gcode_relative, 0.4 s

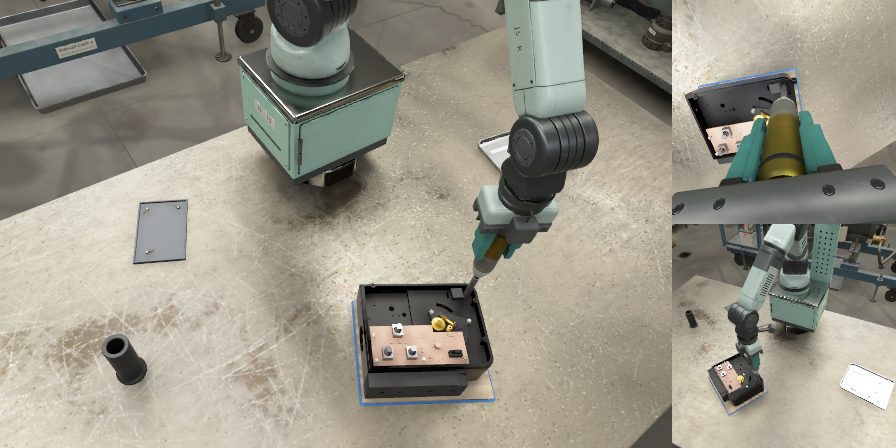R 474 -8 220, -1 4 -100, 52 85 3, 34. Camera 662 -489 829, -46 40 -80, 57 82 8

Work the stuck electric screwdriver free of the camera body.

G91 G1 X0.0 Y0.0 Z0.0 A0.0 B0.0 C0.0 S23.7
